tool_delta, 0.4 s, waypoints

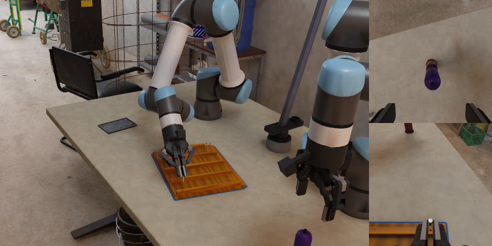R 17 700 1123, 24 68 -69, -95 0 -32, 6. L 288 491 679, 0 100 0, -32 0 95, 85. Camera 1547, 2 43 90, 100 -4 0

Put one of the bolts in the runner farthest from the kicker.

R478500519500500500494 L500500500500500500500
